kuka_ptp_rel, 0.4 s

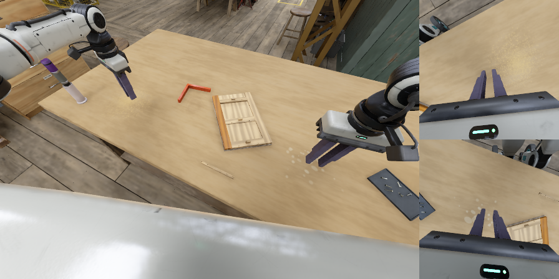R joints 89 65 -91 124 -91 89 -112, 371 -270 131, 0 0 -100, 17 98 0, 23. L joints 87 42 -90 52 90 -87 -25, 590 406 109, 0 0 -100, 56 83 0, 18. Torso joints 335. Base. Camera 140 10 530, 54 8 -84, 14 -99 0

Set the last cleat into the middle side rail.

L: PTP_REL {A1 -0.95, A2 4.43, A3 0.64, A4 17.47, A5 -1.44, A6 0.25, A7 26.17}
L: GRIP(21.7)
